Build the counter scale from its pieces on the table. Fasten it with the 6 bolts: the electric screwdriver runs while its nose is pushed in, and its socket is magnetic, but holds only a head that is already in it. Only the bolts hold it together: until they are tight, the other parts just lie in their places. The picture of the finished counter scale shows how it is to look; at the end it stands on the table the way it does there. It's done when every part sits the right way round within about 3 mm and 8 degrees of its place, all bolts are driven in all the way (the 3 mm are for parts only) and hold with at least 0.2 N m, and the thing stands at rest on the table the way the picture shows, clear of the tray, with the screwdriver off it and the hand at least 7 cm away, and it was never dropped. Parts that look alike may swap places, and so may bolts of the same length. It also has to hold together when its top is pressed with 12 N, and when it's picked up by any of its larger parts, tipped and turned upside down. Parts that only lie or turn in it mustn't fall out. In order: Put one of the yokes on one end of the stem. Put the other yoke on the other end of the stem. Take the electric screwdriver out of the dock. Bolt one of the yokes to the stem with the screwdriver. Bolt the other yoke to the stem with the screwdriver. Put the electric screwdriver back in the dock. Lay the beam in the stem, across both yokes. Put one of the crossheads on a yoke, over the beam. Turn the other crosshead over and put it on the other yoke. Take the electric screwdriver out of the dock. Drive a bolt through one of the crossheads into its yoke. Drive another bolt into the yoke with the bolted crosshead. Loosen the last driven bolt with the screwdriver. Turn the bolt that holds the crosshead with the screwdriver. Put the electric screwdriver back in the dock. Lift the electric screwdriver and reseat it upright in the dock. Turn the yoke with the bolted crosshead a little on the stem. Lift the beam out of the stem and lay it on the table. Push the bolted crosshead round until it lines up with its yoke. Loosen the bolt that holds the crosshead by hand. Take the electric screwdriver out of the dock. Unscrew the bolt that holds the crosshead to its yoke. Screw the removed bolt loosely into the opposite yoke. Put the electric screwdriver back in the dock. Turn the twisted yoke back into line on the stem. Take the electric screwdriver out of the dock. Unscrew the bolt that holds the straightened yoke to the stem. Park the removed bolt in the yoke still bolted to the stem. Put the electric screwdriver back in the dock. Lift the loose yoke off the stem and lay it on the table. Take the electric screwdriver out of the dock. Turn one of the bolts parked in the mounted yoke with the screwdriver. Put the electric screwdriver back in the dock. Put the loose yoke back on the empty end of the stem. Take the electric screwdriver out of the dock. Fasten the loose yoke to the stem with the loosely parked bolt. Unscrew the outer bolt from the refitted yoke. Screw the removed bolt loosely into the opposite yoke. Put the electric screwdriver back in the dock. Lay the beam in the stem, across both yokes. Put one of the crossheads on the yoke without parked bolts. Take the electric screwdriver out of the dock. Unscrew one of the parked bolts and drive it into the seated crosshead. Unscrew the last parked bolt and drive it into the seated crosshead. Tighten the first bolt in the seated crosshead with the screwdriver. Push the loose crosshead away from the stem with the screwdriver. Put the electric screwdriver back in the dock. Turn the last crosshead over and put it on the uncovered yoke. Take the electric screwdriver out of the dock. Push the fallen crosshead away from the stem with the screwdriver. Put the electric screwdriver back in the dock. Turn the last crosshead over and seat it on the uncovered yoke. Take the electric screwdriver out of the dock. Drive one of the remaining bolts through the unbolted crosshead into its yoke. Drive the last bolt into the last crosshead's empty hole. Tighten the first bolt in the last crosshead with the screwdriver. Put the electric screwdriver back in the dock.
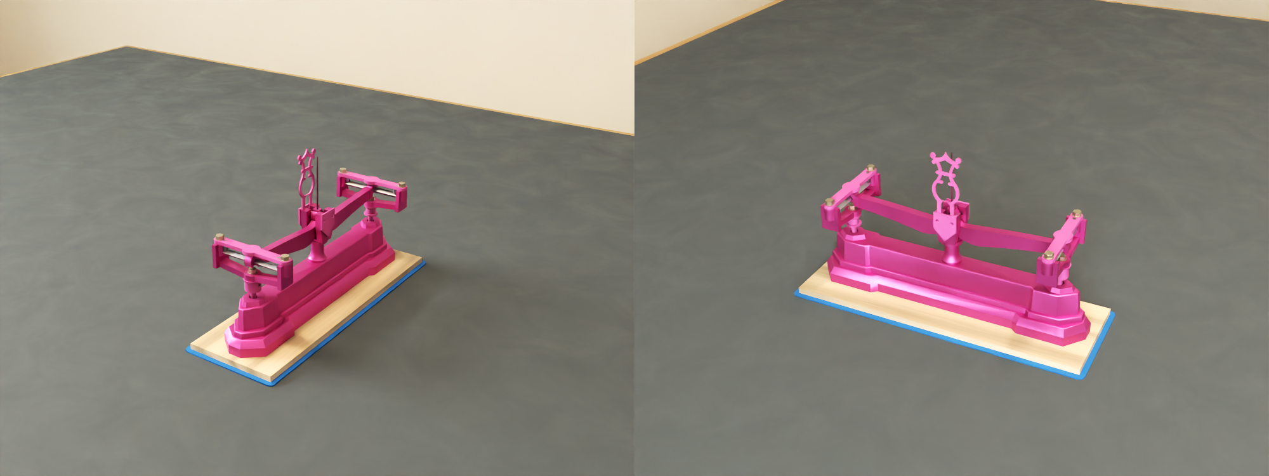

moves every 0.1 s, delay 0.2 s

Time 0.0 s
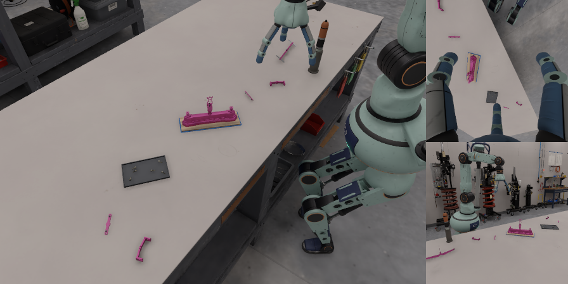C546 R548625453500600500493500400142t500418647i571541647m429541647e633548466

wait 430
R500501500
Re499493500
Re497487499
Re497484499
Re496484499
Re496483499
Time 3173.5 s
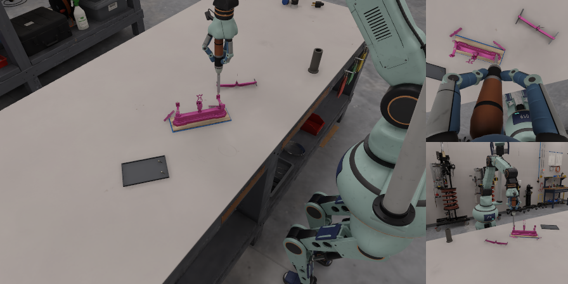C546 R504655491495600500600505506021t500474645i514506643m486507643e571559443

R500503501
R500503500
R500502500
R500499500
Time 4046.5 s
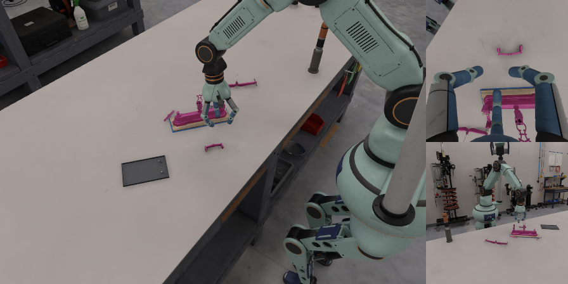C546 R504689455510598485407515534040t500469643i523513642m477513642e555570438

R532474532501512498500i525515512m476514512
R535476533501513498500i523515510m477514510
R536477534501513499500
R536477535502513499500
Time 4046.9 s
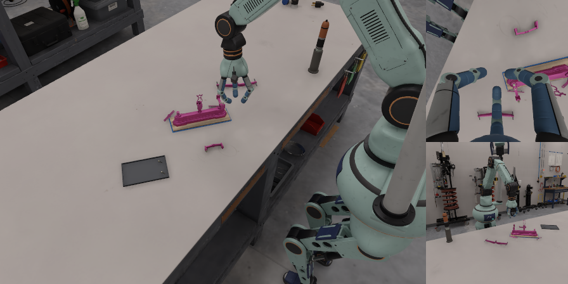C546 R520675471509598484417516554049t500466647i528516646m472516646e570559442

R535478535502513499500
R534478536502513499500
R533479535503513499500
R533480533503513499500
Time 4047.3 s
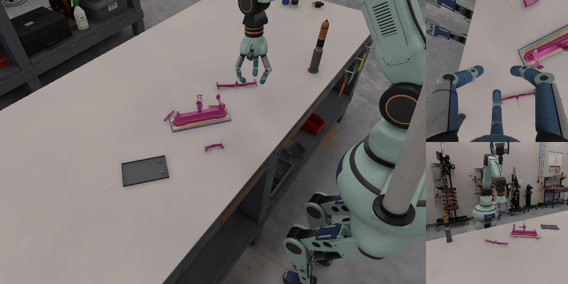C546 R536665487506599485430515570055t500464647i531518646m469517646e581553444

R534480533503514499500
R534480535504514500500
R536482536504513500500
R537483537503513499500
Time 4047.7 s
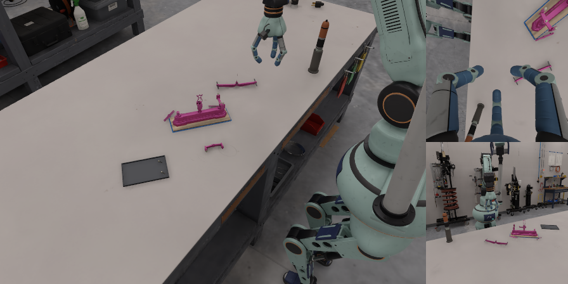C546 R550656502503599489446511583055t500464647i531518646m469518646e589550446

R536485537503513499500
R536486536504513500500
R536487537504512500500
R536487538504512499500
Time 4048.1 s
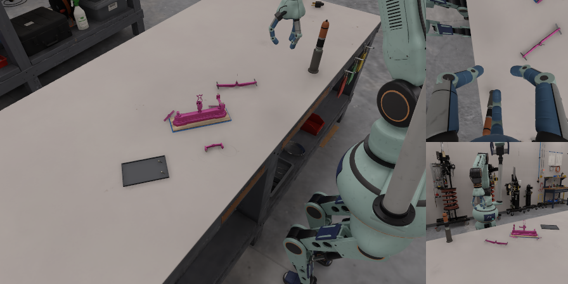C546 R566649518501600493464507593055t500464647i531518646m469518646e595550449

R536488539504512499500
R537488538504512500500
R538489538504512500500
R538490538503511500500
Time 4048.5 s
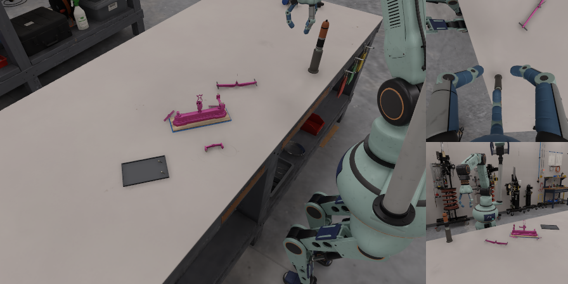C546 R580644534500600497479503598055t500464647i531518646m469518646e599552455

R537494537502511500500
R538499536502511499500
R535504532501511499500
R529507528500509500500
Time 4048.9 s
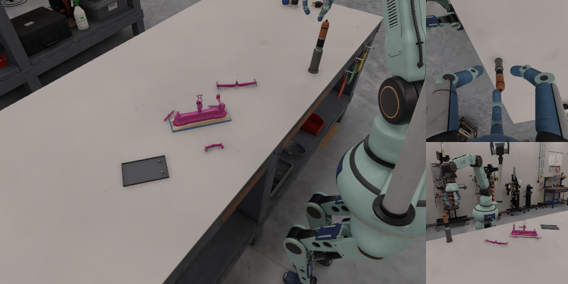C546 R599641552500600501499499600055t500464647i531518646m469518646e606559467

R521508522500507500500
R514508514499505500500
R507506507499503500500
hold
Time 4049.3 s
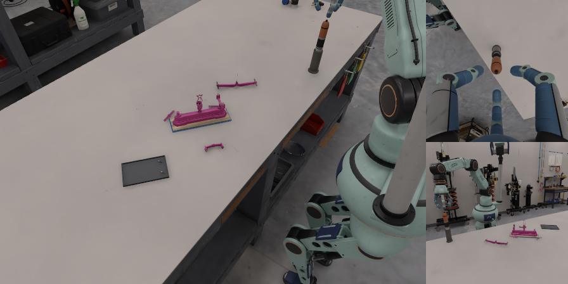C546 R609644562500600499510501599055t500464647i531518646m469518646e611567476

R500500500
hold
hold
hold
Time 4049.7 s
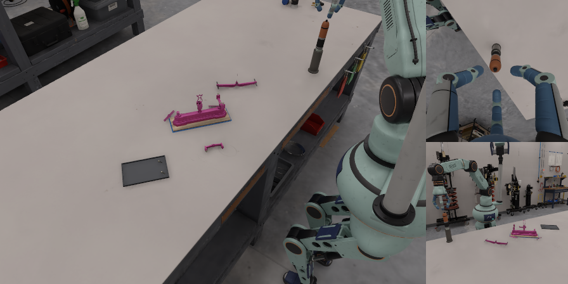C546 R610645563500600499511501599055t500464647i531518646m469518646e611568477

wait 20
R500501500t500501499i500499500m501500500
R501505501500500501500
R501510501499500501500t500501500
R501519501499500501500t500505499i494497499m506497499
R501526501t500510498i488493497m512493497
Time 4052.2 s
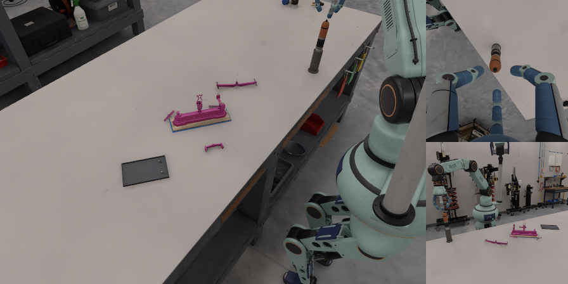C546 R610646563499600499511501599054t500465646i531518646m469518646e611568477

R500532500500500501500t500515495i482490493m518490493
R499534500t500497501i503502501m496502501
R500533499t500491503
R500531499t500490503i512507504
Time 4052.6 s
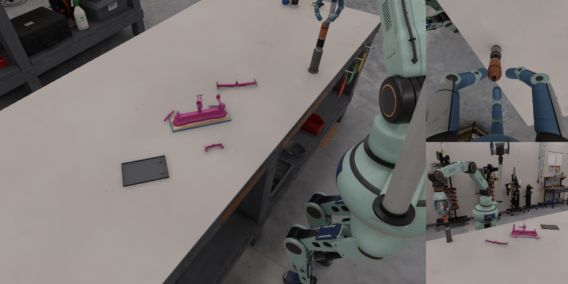C546 R610658563498600498511502599026t500477643i518510642m483510642e611572481

R499526500500500500500t500496501i505503502
R499522499t500499500
R500516499
R500511499t500501500
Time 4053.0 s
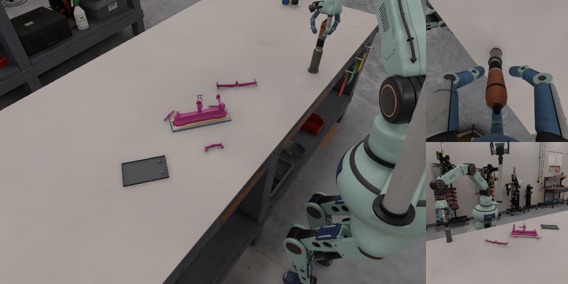C546 R610671563498600498511502599051t500466647i529517647m471516646e611576484

hold
hold
R501500500
hold
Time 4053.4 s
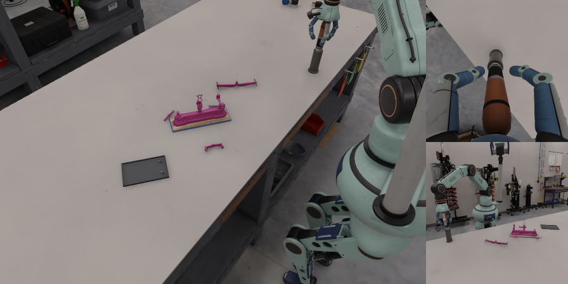C546 R610675563498600498511502599051t500467647i529517647m471517646e611577484

R500500500
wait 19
R500501501
R500502501
R500503502
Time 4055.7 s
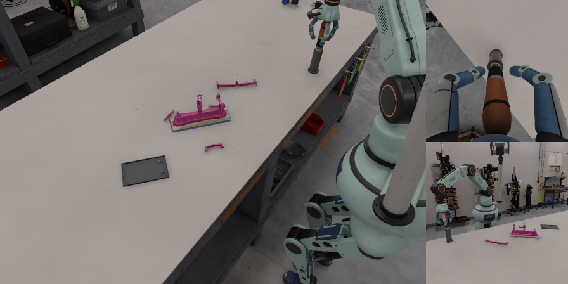C546 R610675563498600498511502599051t500467647i529517647m471517646e611577484

R499503502
R499504501
R499504501
R500504501
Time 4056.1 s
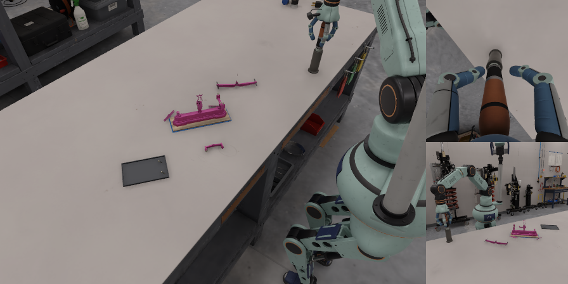C546 R609676563498600498511502599051t500467647i529517647m471517646e611578485

R500505500
hold
Rt500502500i497498499m502499500
Rt500511497i486492495m513493496
Rt500521492i474485487m525486488
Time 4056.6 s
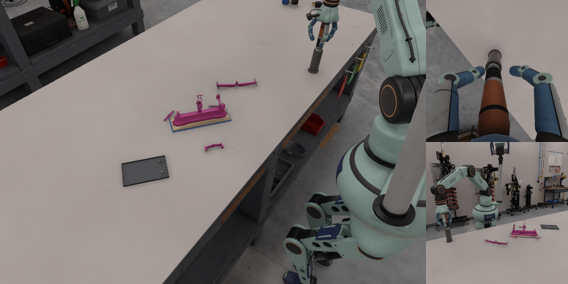C546 R609677563498600498511502599051t500467647i529517647m471517646e611579485

Rt500525489i470483483m530483483
Rt500517493i486492493m514492493
Rt500518493i489493495m511492495
Rt500525488i481488488m519488488
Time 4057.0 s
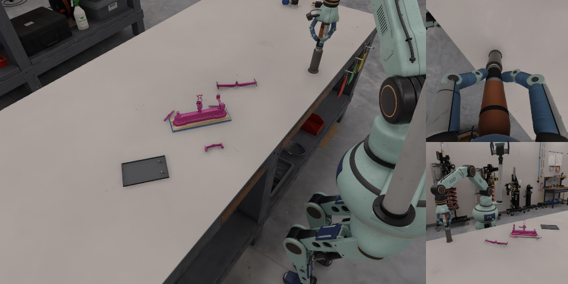C546 R609677563498600498511502599023t500474645i514508641m486509641e611579485

Rt500527486i478486485m522486485
Rt500529485i476485483m524485483
Rt500529484i476485482m524484482
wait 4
R500503501m523484482
R500502501i476484482
R500499501m523483482
R500493501
R500485501
R500476500
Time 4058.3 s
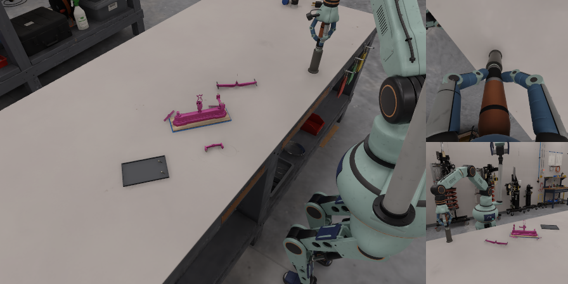C546 R609677563498600498511503599022t500475645i513509642m486509642e611578485

R500471499
R500468498500500499500i478483482
R500465499
R499465499501500499500
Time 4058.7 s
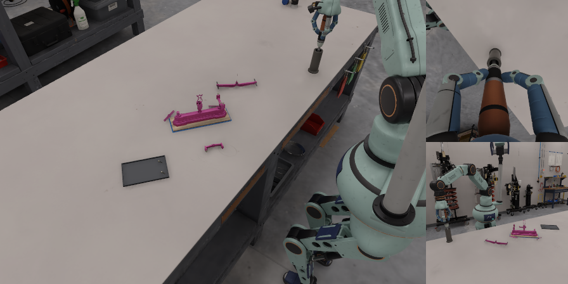C546 R609666563498600498511502599022t500475645i513509642m486508642e611574482

R500467500
R501469500500500499500
R501475500i478482482
R500483499
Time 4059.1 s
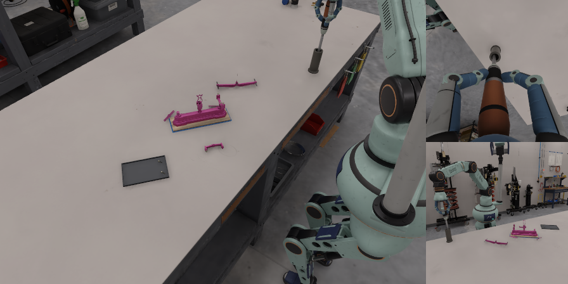C546 R609651563499600500511500599022t500475645i513509642m486508642e611569478

R499490499
hold
hold
hold
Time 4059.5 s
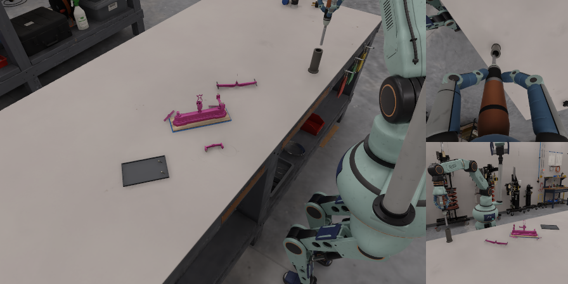C546 R609645563500600499511501599022t500475645i513508642m486508642e611568477

hold
hold
Ri479482482
hold
Ri479481482
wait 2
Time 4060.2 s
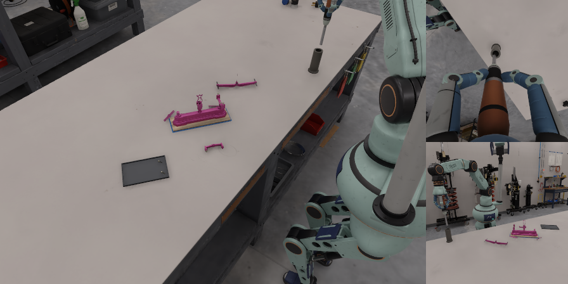C546 R609645563500600499511501599022t500475645i513508642m486508642e611568477

hold
hold
hold
Rt500530484
hold
Rm523483482
hold
hold
hold
hold
hold
hold
Rt500530483
hold
hold
Ri480481483
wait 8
Rt500531483
hold
Rm522483483
hold
Ri480480483
hold
hold
hold
hold
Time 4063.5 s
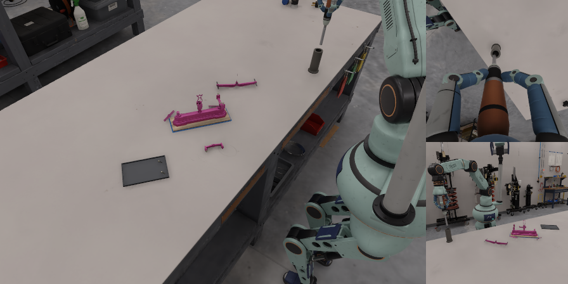C546 R609645563500600499511501599022t500475645i513508642m486508642e611568477

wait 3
Rt500531482
hold
hold
Ri481480483
hold
Rt500531483
hold
R499498499500497500500
R497497498500492500500
R493496496500486499500
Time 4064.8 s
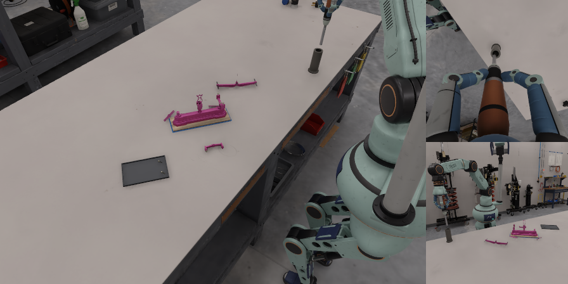C546 R609645563500600499511501599022t500475645i513508642m486508642e611568477

R489496494500480499500
R483496490500474499500
R478495487500469499500
R474495483499467499500
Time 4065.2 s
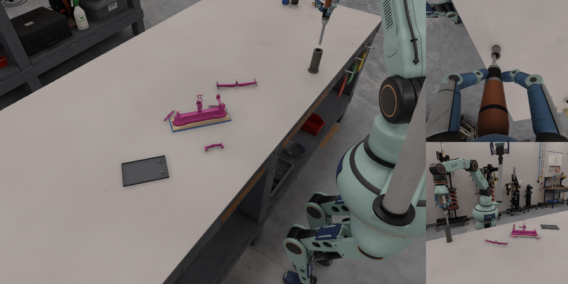C546 R606644561501600499491501600022t500475645i513508642m486508642e609567476

R471495481498467499500
R466496479498467499500m521483483
R462496477498467500500
R459498475497467500500
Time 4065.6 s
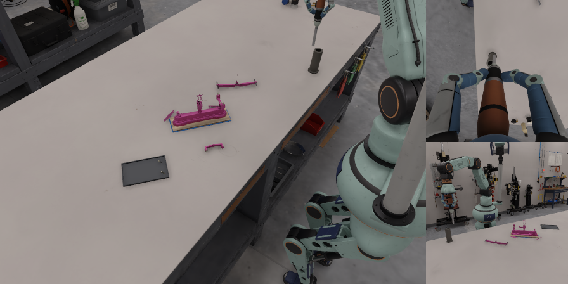C546 R594642553503600499439502580022t500475645i513508642m486508642e603561468

R458500474497467500500
R457501473497467500500
R457501472498467501500
R456501471498467501500
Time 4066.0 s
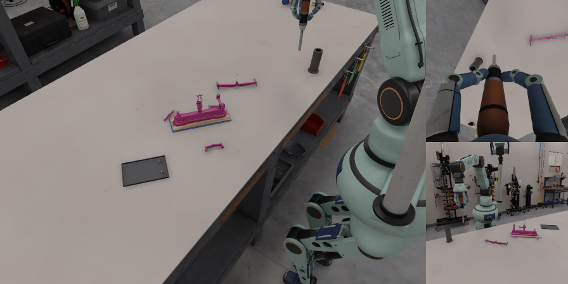C546 R576642542504600497408505540022t500475645i513508642m486508642e596557461

R457502471497467501500t500531482
R456503471497467501500
R456504471498467501500
R457505471498467502500
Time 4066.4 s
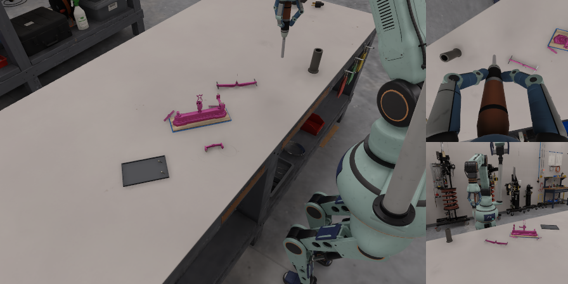C546 R556643529505600496401504489022t500475645i514508642m486508642e589556455

R460506473498468502500
R460506472499467502500
R461505471499467502500
R463505472499467502500
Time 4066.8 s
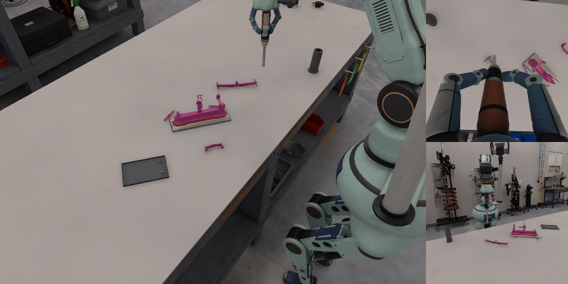C546 R540646518505600496415502447022t500475645i514508642m486508642e584556452

R465505473499467502500m521482484
R467505475499468502500
R468506476499467502500
R470507478500467502500t500531483
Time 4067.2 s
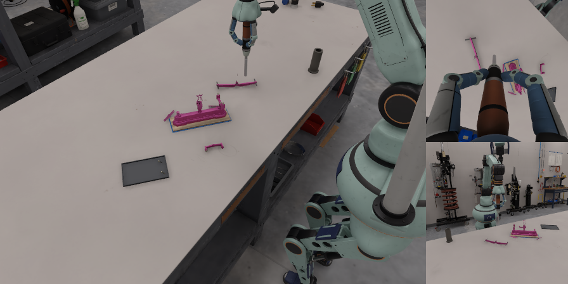C546 R522649504504600497457499410022t500475645i514508642m486508642e576557447

R473507480500467501500
R477507483499467501500
R480506486499467501500i481480484
R485505490500470501500
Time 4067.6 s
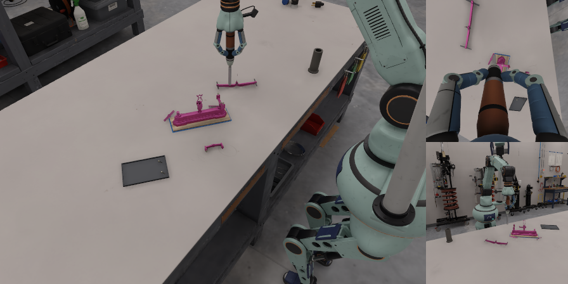C546 R509652494504600498507498400022t500475645i514508642m486508642e570560445

R490505492500475501500
R494503495500481501500
R496501498500487501500
Rm520482483
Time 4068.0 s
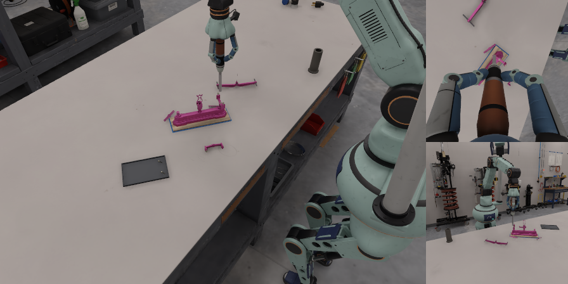C546 R503655490504600499548497412022t500475645i514507642m486508642e568562444

R500500500500498500500
Rt500530483
R500499500
hold
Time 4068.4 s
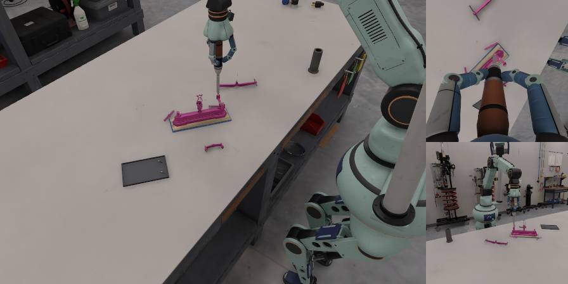C546 R502655490503600499556497417022t500475645i514507642m486508642e567562444

Rt500531483
hold
hold
Rt500530483
hold
hold
Rt500531483
hold
hold
Rt500530483
hold
hold
Rt500531483
hold
Rm520481483
Rt500530483
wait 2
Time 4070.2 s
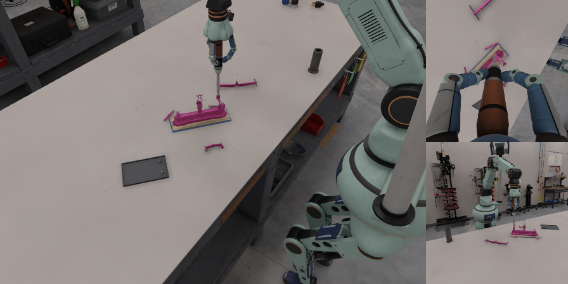C546 R502655490503600499556497417022t500474645i514507642m486508642e567562444

hold
hold
Rt500530484
hold
hold
Rt500530483
hold
hold
hold
Rm519482483
hold
hold
hold
Ri482481484
Rm519481484
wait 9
R500500500
R501502500
R501503500t500530484
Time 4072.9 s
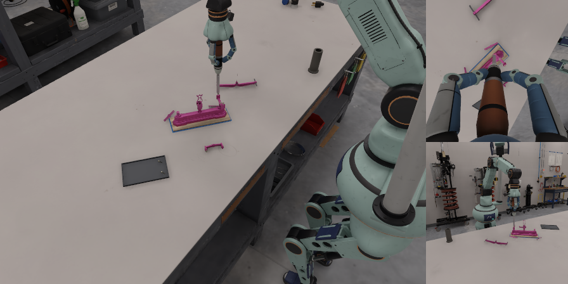C546 R502655490503600499556497417022t500474645i514507642m486507642e567562444

R500503500
R500499500
Ri482480484
hold
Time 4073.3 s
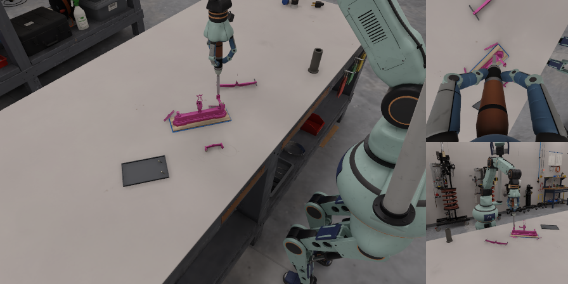C546 R502656490503600499555498417022t500474645i514507642m486507642e567562444

hold
hold
hold
hold
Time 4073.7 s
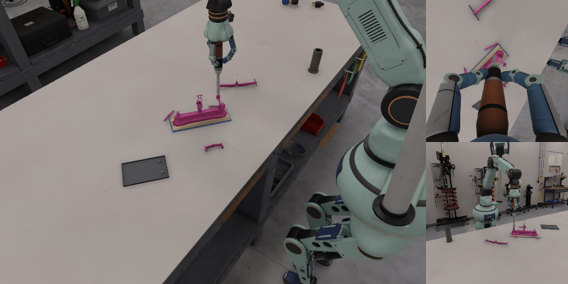C546 R502656490503600499555497417022t500474645i514507642m486507642e567562444

hold
hold
hold
hold
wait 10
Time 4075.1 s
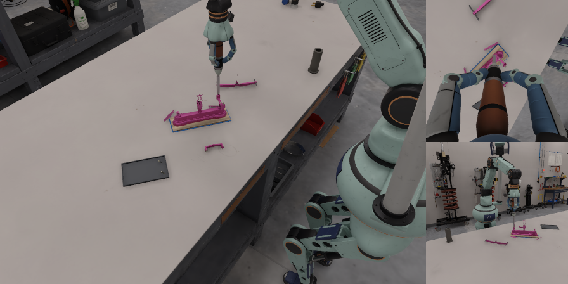C546 R502656490503600499556497417022t500474645i514507642m486507642e567562444

hold
hold
hold
hold
hold
hold
hold
Ri483480484
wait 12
Rm518481484
hold
hold
hold
hold
hold
hold
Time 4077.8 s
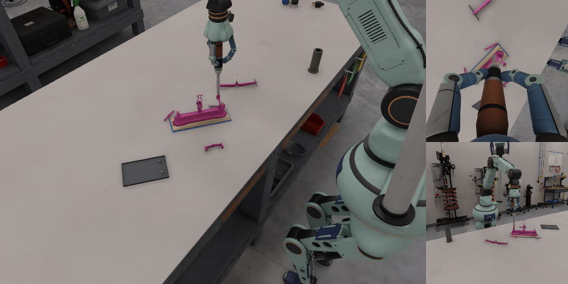C546 R502656490503600499556497417022t500474645i514507642m486507642e567562444

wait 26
R500500499501504500500
R499500499501510500500m518481485
R499500499500520500500
R499500500500529500500
R498500500500533500500
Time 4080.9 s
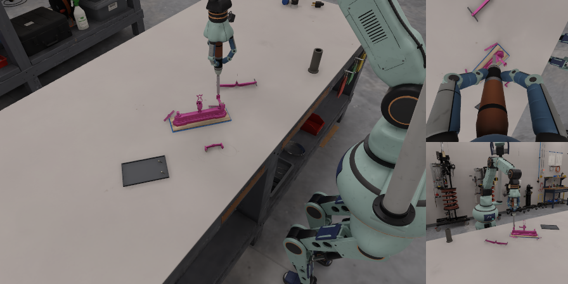C546 R502656489503600500550498413022t500474645i514507642m486507642e567562444

R498500499500535500500
R499500500500535500500
R499499500500535501500
R499498500500530501500t500531483
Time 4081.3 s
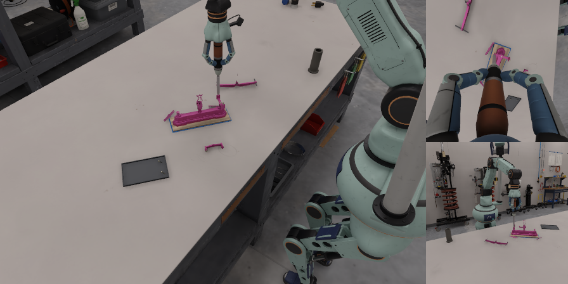C546 R501656489503600498496498400022t500474645i514507642m485507642e567563444

R499498500500522500500t500530483
R499498500500513500500
Rm518481484
hold
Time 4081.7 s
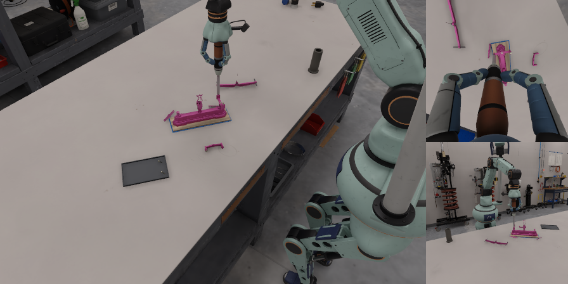C546 R501656489501600497460498409022t500474645i514507642m485507642e567562444

hold
hold
hold
hold
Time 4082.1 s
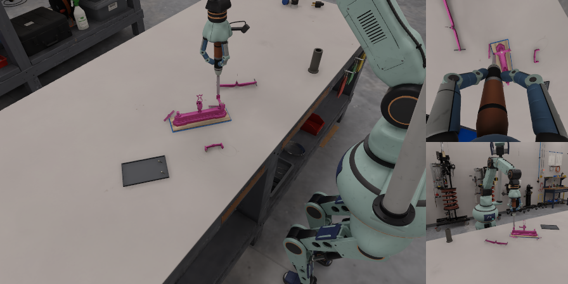C546 R501656489501600497456498410022t500474645i514507642m485507642e567562444

hold
hold
hold
Ri484480484
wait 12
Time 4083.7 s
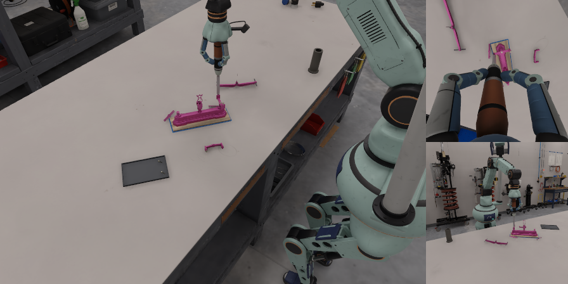C546 R501656489501600497456498410022t500474645i514507642m485507642e567562444

hold
hold
hold
hold
hold
hold
hold
hold
hold
hold
hold
hold
hold
hold
hold
hold
hold
hold
hold
hold
hold
hold
hold
Rt500530484
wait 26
Ri484480485
hold
hold
hold
hold
hold
hold
hold
hold
hold
hold
hold
hold
hold
hold
hold
hold
R500499500500505500500
R500499500500513500500
